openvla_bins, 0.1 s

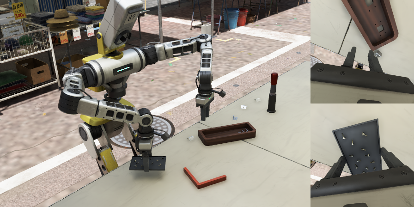R -30 243 1471, 6 90 43, -9 44 -90, 96. L 249 65 1745, 6 90 43, -53 40 -75, 33. Base. Camera 930, -6 -90 -43

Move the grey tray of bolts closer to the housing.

130 127 131 127 112 119 201 128 128 128 128 128 128 77 128 128 128
